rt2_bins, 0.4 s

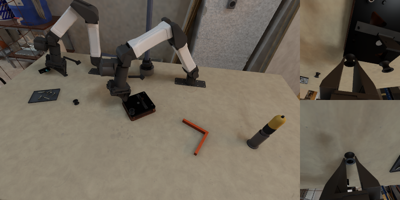R 140 -535 20, 10 -30 -95, 95 32 0, 26. L 325 -58 56, 20 -22 -96, 77 64 1, 26. Camera 841 160 618, -68 -11 -73, -17 99 1

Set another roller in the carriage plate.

0 127 131 130 132 129 128 199 128 128 128 128 128 128 116
